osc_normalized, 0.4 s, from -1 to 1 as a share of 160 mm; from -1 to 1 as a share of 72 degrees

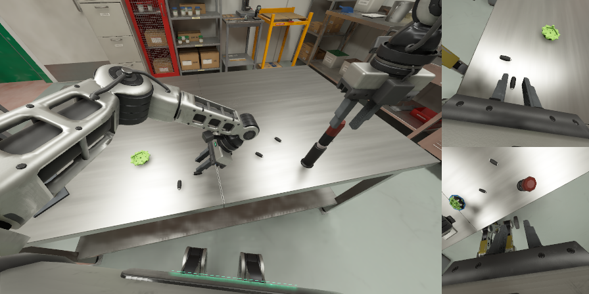R 405 -259 269, 0 0 -100, 0 -100 0, 34. L 392 105 65, -19 68 -71, 96 27 0, 30. Base. Head 5 50. Camera 117 7 496, 64 6 -77, 9 -100 0

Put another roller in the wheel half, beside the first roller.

[0.000, 0.000, 0.000, 0.000, 0.000, 0.000, 0.37, -0.009, 0.012, 0.074, 0.001, 0.001, 0.028, 0.45, 0.000, 0.000, 0.000, 0.000, 0.000]
